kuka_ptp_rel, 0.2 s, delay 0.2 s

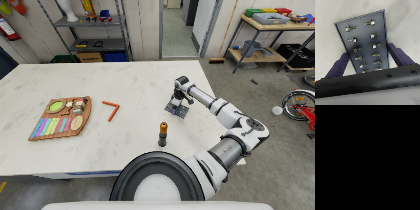R joints 66 80 -99 99 -102 83 156, 727 -134 15, 0 -1 -100, -86 51 0, 96. Torso joints 639. Base. Head 0 52. Camera 245 0 663, 62 0 -79, 0 -100 0

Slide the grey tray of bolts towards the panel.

PTP_REL {A1 0.01, A2 -0.08, A3 0.06, A4 0.50, A5 -0.16, A6 0.10, A7 1.77}
GRIP(86.0)
